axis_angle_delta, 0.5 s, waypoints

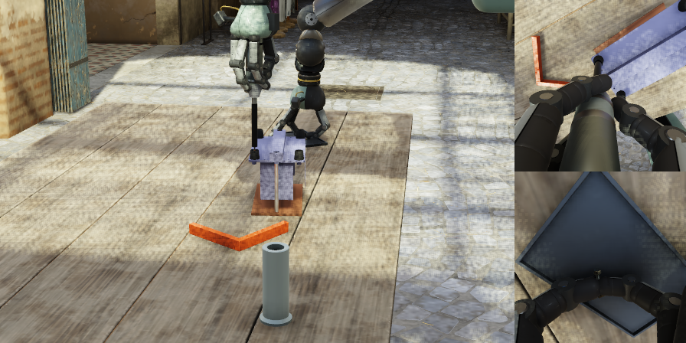R 494 -485 5, 4 -2 -100, 98 -17 4, 0, tips 0 -8 128, 23 90 139, 0 4 130, -23 98 134. L 511 92 266, 0 2 -100, -50 -87 -1, 24, tips 0 17 144, 23 1 145, 0 -25 147, -23 4 144. Camera 193 1647 568, 19 -94 -29, -98 -20 -1

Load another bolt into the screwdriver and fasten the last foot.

right position: 0.0 0.0 -0.1; rotation: 0.89 0.18 -0.41 0.5; thumb: 0.0 0.2 -0.1; index: 0.0 0.4 -0.4; middle: 0.0 -0.4 -0.2; ring: 0.0 -0.3 0.3
left position: -0.1 0.1 -0.5; gripper: 1.0; thumb: 0.0 -1.7 -0.7; index: 0.0 0.0 0.0; middle: 0.0 2.5 -0.9; ring: 0.0 0.0 0.0
